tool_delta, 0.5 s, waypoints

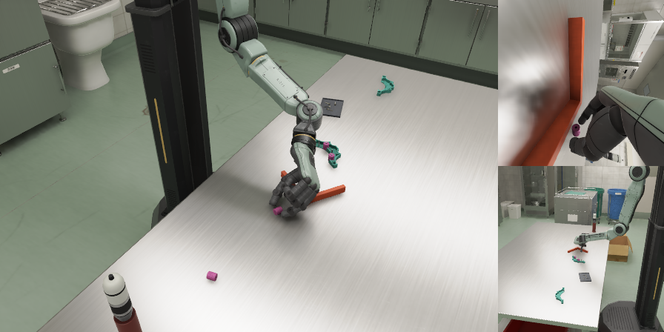R 72 761 781, -69 58 -43, 52 -2 -85, 17, tips 20 31 149, 20 82 150, 8 53 89, -13 48 80. Base. Camera 1542, -1 63 78, 100 1 0

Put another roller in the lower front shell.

R505500503500500500494t499504500i500496500m500500500r500500500 B500500500
